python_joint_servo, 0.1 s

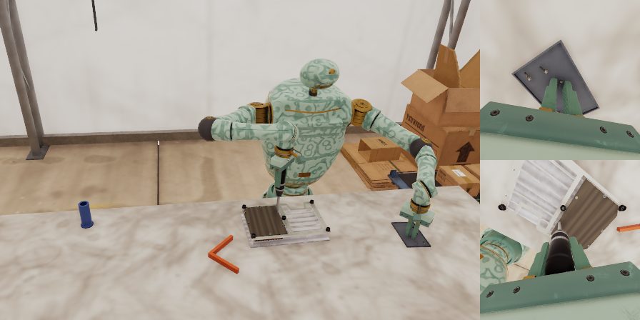R joints 115 52 -88 122 -118 117 -15, 442 -209 191, 0 0 -100, 72 -69 0, 34. L joints 87 42 -79 76 -135 103 -49, 605 295 18, 0 0 -100, -77 -63 0, 12. Torso joints 210. Base. Camera 1696 -625 1013, -86 17 -49, 17 98 4
right.servo_j([2.006, 0.906, -1.537, 2.127, -2.063, 2.045, -0.260])
right.gripper.move(0.034)
left.servo_j([1.511, 0.730, -1.387, 1.325, -2.349, 1.796, -0.862])
left.gripper.move(0.012)
torso.move(0.210)
base.move(0.000, 0.000, 0.000)

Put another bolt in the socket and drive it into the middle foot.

right.servo_j([1.998, 0.909, -1.538, 2.130, -2.066, 2.038, -0.252])
right.gripper.move(0.000)
left.servo_j([1.505, 0.747, -1.386, 1.343, -2.347, 1.793, -0.860])
